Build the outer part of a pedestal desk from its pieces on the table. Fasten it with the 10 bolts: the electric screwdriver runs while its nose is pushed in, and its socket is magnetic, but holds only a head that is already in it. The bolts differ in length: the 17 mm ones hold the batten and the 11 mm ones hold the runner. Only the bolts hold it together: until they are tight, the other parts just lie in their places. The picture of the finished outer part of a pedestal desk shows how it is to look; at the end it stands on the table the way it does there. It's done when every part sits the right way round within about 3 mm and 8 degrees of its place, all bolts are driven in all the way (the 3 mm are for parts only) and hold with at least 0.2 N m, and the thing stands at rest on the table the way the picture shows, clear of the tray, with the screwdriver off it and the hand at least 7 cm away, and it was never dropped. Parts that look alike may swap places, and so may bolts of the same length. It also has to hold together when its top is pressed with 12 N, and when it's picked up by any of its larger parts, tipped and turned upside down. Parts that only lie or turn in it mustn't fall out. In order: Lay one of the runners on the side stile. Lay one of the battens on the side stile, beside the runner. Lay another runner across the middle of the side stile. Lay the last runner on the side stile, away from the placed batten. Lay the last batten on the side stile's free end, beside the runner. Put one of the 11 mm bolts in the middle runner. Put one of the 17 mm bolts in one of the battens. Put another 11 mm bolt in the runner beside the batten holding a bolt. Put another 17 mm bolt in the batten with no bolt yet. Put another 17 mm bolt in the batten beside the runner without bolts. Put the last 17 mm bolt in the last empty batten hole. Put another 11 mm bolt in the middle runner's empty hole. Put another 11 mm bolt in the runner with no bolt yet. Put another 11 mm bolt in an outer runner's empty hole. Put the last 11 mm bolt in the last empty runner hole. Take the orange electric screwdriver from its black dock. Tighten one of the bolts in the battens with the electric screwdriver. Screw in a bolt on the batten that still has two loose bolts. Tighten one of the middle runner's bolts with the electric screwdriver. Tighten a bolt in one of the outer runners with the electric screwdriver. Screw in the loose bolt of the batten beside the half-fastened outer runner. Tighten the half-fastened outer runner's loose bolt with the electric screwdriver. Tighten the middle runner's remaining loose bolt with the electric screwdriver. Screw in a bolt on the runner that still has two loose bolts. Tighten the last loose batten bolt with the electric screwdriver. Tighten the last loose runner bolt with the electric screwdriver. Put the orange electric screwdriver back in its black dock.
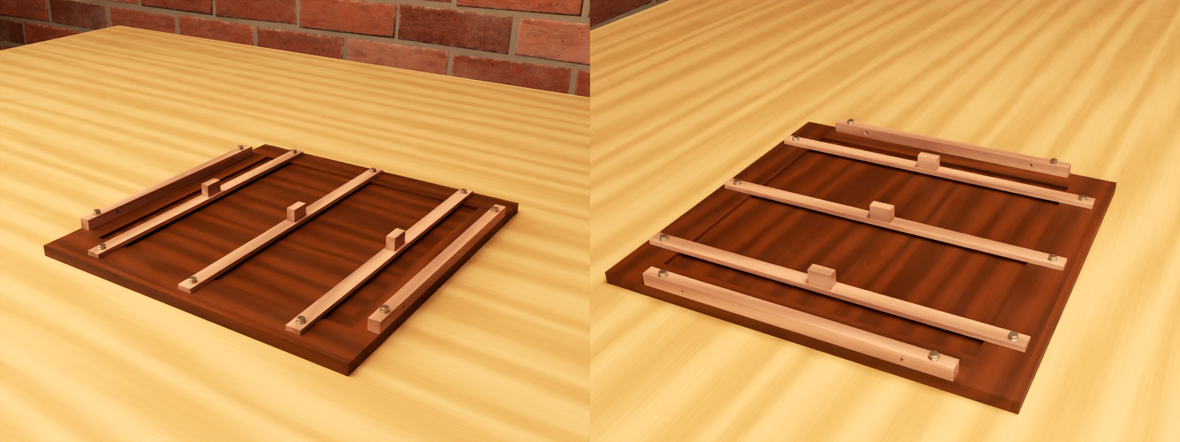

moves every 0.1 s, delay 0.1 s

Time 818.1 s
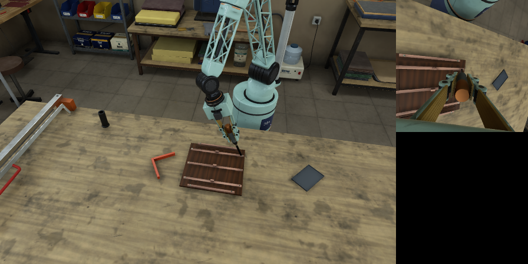C545 R543744486540591491590459482030e550566540

hold
hold
hold
hold
hold
